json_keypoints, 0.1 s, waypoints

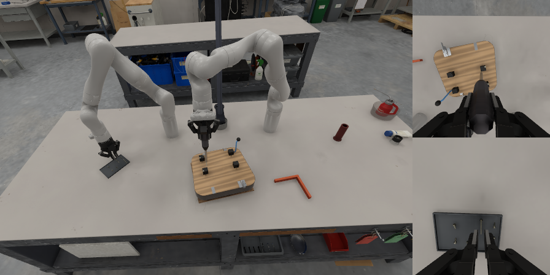R 279 -642 59, 0 1 -100, -78 62 0, 11. L 425 -98 330, 2 0 -100, 0 -100 0, 30. Camera 1043 -77 929, -71 -2 -71, 2 100 -5
{"right": {"points": [278.3, -643.0, 178.6, 290.7, -651.3, 58.6, 266.6, -632.2, 58.7]}, "left": {"points": [423.5, -97.5, 450.1, 425.4, -123.3, 330.2, 425.3, -72.8, 330.0]}}

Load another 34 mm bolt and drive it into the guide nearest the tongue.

{"right": {"points": [277.7, -645.4, 170.6, 289.8, -654.4, 50.6, 265.9, -635.0, 50.7]}, "left": {"points": [422.6, -96.9, 451.1, 425.3, -117.8, 331.3, 425.3, -78.2, 330.9]}}
